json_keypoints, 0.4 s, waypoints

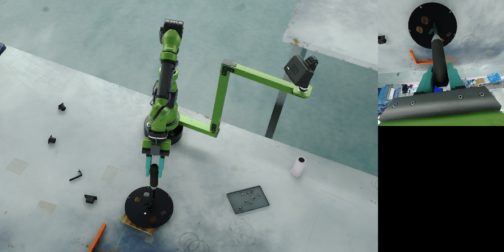R 358 113 968, 56 19 -81, -29 96 2, 33. Camera 1297 494 2383, -64 -19 -75, -37 92 9
{"arm": {"points": [290.7, 90.6, 1064.6, 365.4, 87.7, 967.1, 350.4, 138.2, 968.3]}}

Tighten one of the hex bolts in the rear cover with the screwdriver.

{"arm": {"points": [292.1, 90.5, 1069.6, 361.5, 102.0, 971.9, 355.8, 121.5, 972.2]}}
